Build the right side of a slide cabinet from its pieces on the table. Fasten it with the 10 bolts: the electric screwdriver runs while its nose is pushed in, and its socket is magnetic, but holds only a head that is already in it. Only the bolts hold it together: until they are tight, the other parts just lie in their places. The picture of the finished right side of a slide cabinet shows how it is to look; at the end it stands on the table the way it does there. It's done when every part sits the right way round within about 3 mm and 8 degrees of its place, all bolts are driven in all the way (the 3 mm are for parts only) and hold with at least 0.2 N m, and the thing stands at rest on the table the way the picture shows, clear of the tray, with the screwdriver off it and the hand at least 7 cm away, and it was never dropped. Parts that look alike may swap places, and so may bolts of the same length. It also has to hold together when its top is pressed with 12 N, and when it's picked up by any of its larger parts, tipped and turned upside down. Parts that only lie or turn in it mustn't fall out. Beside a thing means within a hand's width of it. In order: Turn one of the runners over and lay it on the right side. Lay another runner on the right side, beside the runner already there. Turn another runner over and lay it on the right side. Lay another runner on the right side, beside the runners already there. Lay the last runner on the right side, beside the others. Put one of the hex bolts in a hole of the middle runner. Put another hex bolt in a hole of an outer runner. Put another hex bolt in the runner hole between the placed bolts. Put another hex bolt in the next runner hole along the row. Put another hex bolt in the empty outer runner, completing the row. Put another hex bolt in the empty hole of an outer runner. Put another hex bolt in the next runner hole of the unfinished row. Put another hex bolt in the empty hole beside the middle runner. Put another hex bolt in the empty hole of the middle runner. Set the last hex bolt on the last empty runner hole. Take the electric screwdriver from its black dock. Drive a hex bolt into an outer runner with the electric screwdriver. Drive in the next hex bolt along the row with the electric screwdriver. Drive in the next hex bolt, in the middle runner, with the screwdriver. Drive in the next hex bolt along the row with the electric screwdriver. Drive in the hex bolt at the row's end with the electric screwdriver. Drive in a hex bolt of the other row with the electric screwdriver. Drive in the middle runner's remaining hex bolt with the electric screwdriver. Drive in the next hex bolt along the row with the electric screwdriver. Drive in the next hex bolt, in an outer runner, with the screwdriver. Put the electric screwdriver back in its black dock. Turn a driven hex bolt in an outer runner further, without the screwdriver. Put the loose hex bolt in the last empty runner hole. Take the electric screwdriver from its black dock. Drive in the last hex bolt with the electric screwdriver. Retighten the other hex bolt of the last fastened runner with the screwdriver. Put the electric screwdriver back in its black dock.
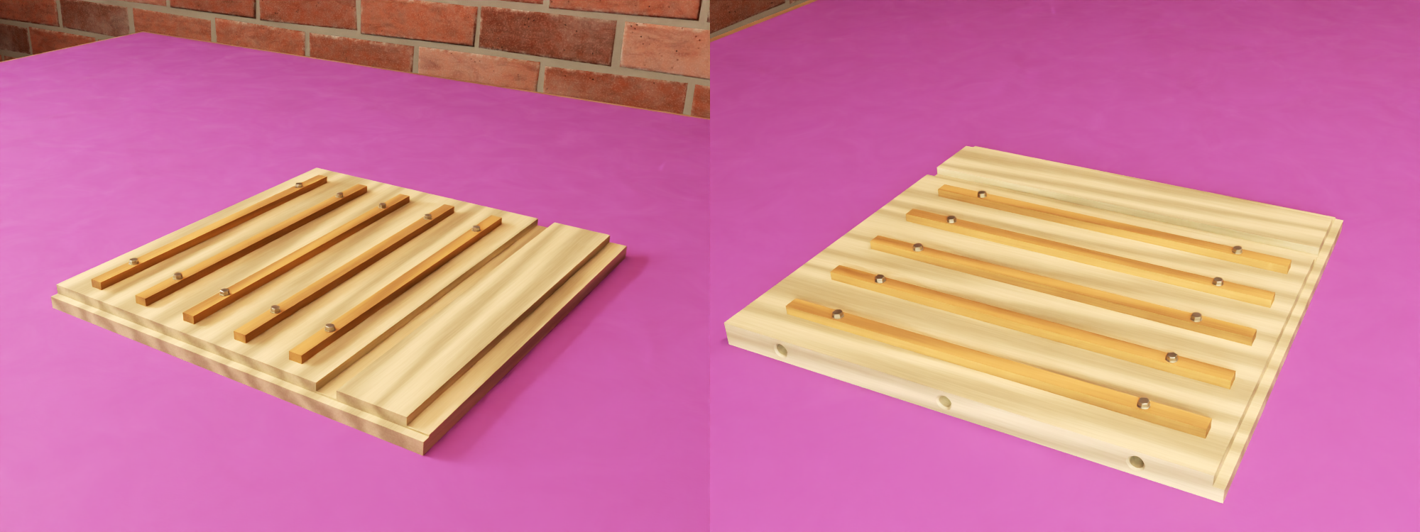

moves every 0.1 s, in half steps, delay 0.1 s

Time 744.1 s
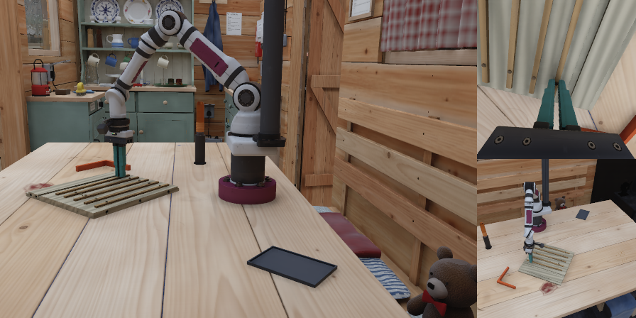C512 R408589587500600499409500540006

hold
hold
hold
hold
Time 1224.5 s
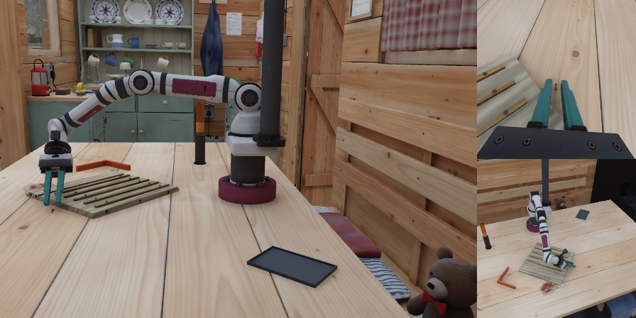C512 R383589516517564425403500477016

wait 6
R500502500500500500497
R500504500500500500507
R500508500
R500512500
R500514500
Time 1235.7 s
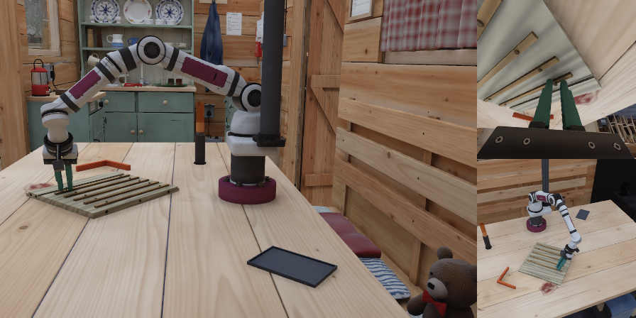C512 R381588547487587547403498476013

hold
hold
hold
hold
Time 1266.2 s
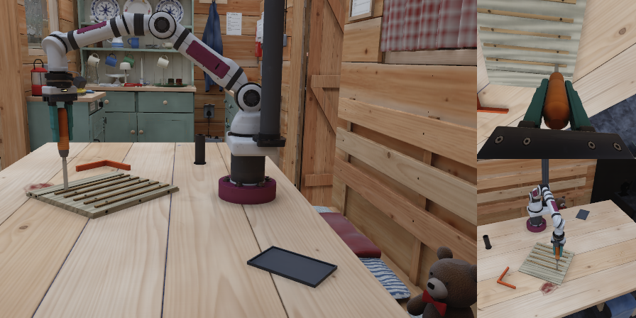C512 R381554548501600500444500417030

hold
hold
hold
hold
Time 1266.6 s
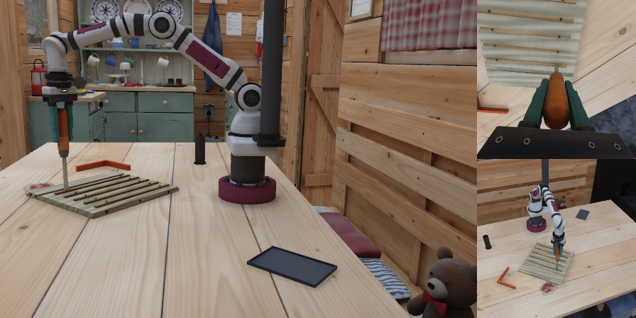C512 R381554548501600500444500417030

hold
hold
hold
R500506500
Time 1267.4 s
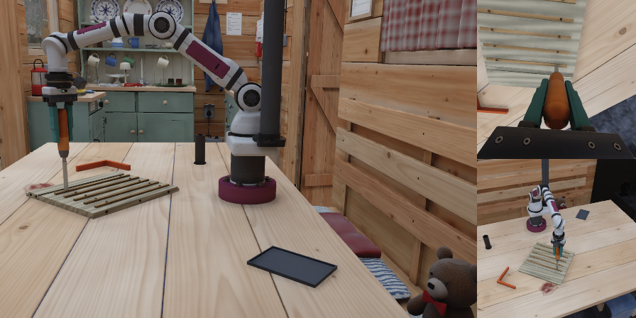C512 R381554548501600500444500417030

hold
R500506500
hold
R500506500
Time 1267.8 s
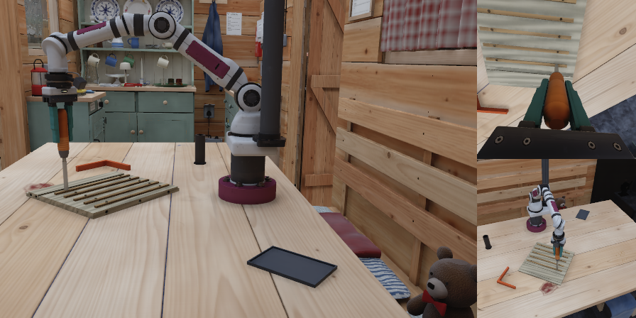C512 R381554548501600500444501417030

hold
hold
hold
hold
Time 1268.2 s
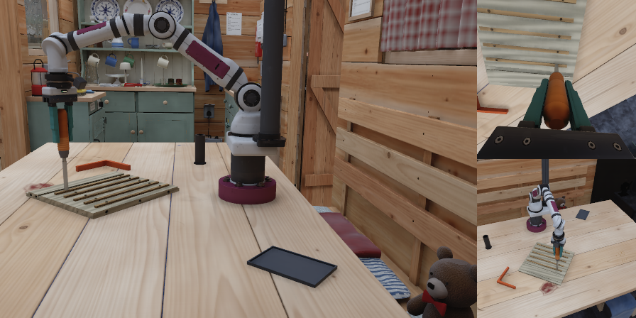C512 R381555548501600500444500417030

hold
hold
hold
hold
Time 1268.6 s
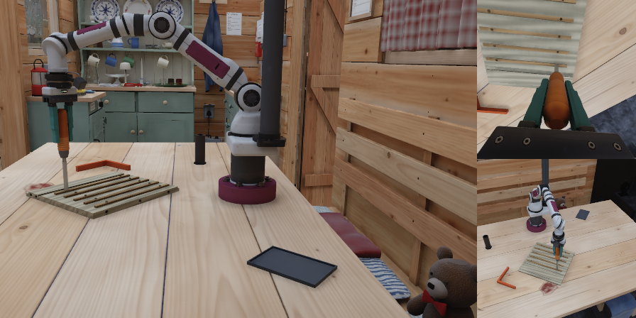C512 R381555548501600500444500417030

hold
hold
hold
R500502500
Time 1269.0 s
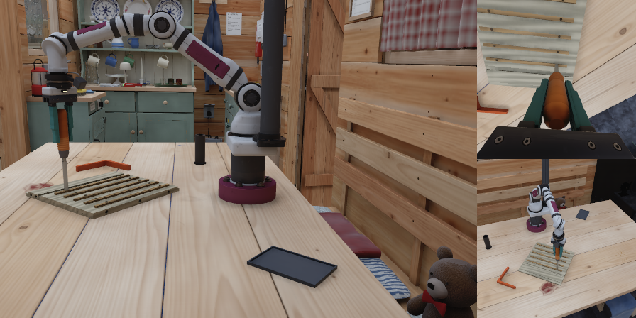C512 R381555548501600500444500417030

R500498500
R500496500
R500498500
R500496500
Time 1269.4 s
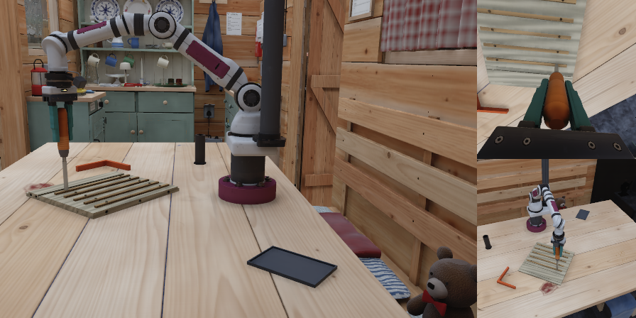C512 R381554548501600500444500417030

R500494500
R500492500
R500490500
R500488500
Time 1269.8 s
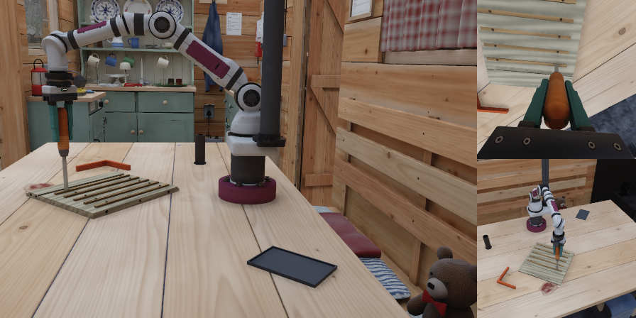C512 R381553548501600500444500417030

R501490502
R503488507
R509486516
R520486528
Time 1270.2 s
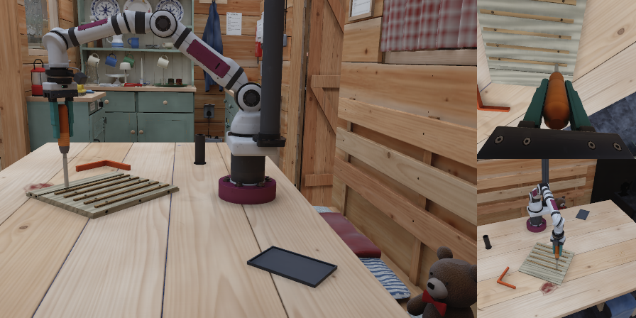C512 R381551549501600500444500417030

R528488542
R536492556
R541494567
R545496570
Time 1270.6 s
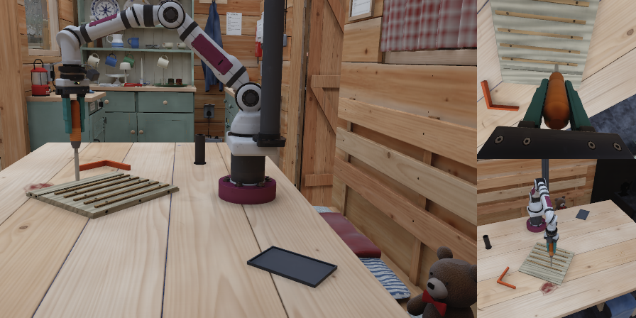C512 R387549558500600499444499417030

R544498568
R542498569
R542496569
R545496570
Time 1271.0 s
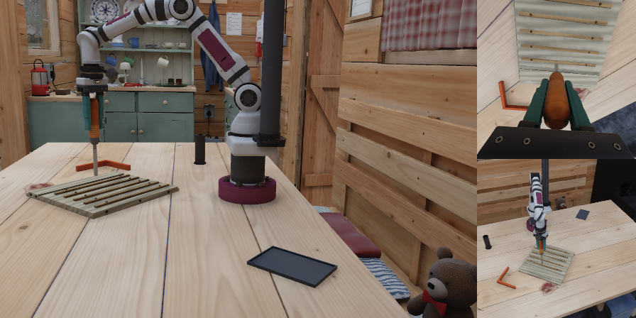C512 R396549573500600499444499417030

R546496567
R539498557
R530500546
R519502533
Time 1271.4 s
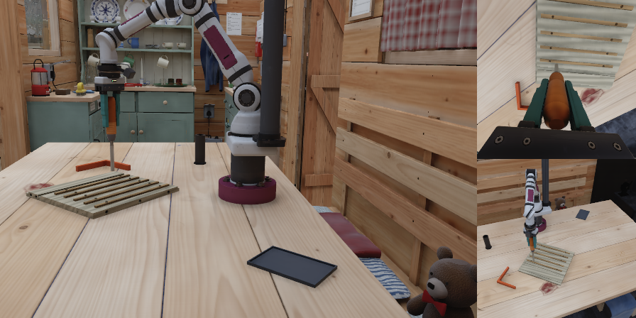C512 R405549586500600499444500417030

R511500519
R505500506502500499500
R501498502
R500498500
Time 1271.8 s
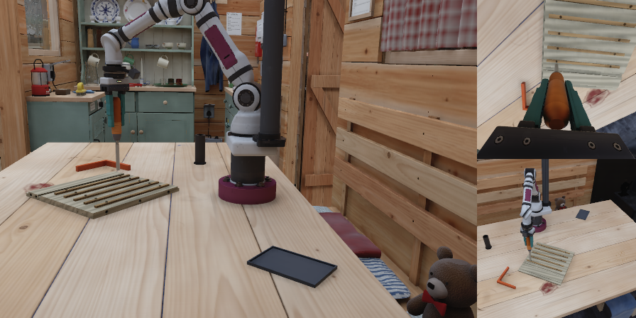C512 R406549589501600500444500417030

hold
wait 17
R502500499
R505502498
R508504494
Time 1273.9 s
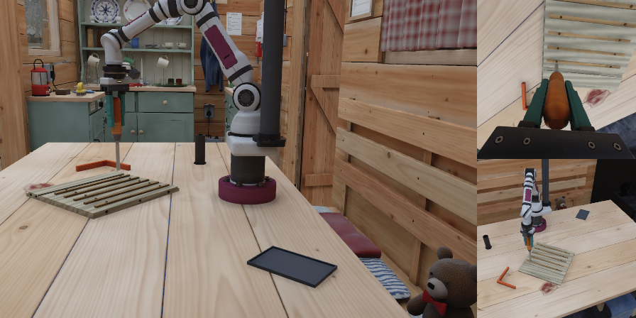C512 R407549589501600500444501417030

R508504494
R506504495
R505506498
R504506498
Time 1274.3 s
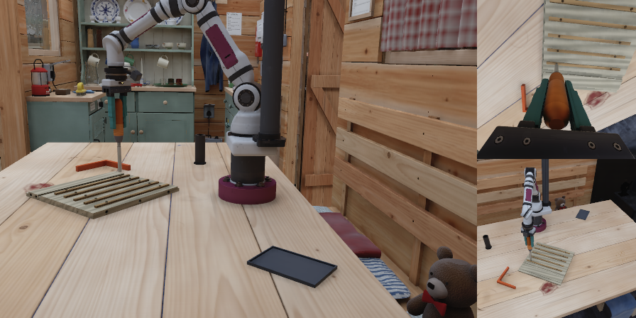C512 R408551587501600500444501417030

R500506500
R500504500
R500504500
R500502500
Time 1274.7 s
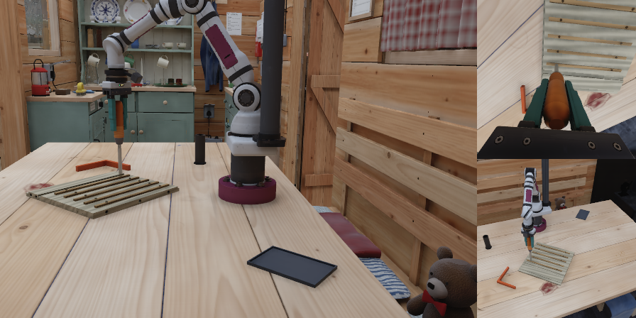C512 R408552587501600500444501417030

R500502500
R500502500
R500504500
hold
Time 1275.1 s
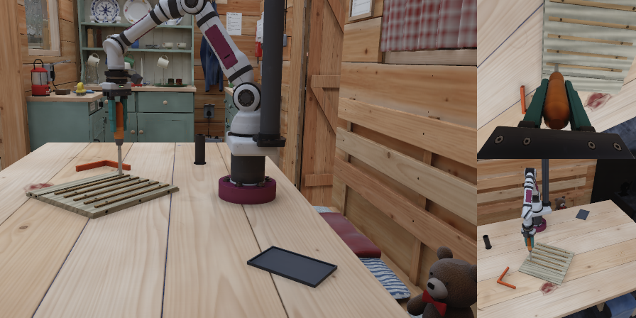C512 R408553587501600500444501417030

R500502500
hold
R500504500
hold
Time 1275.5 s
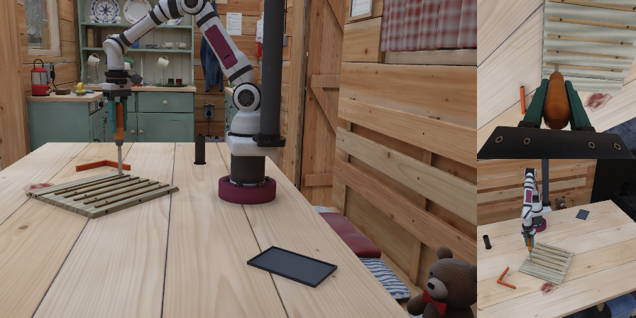C512 R408553587501600500444500417030

R500500500
R500498500
R500498500
R500496500
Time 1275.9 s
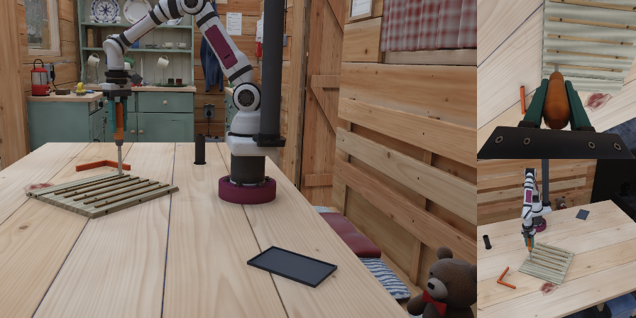C512 R408553587501600500444501417030

hold
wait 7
R500500500
R500502500
R500504500
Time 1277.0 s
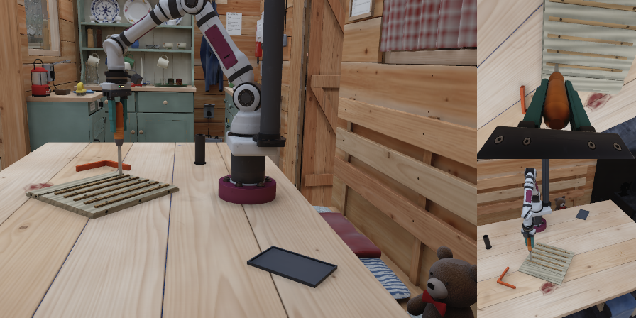C512 R408553587501600500444501417030

R502504499
R502506499
hold
R500506500
